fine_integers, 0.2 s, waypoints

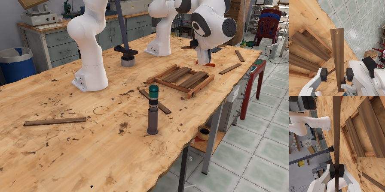R 520 -75 242, -67 54 -51, 39 -33 -86, 7. L 554 39 270, 38 -32 -87, 67 -56 50, 38. Camera 935 -1072 560, -51 70 -50, 80 59 0
51996,-7518,24232,-19494,-9154,5362,696,55357,3895,27026,24046,11265,2998,3837

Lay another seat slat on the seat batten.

51211,-6884,23603,-19515,-9160,5264,418,55364,3903,27030,24048,11273,3007,3837
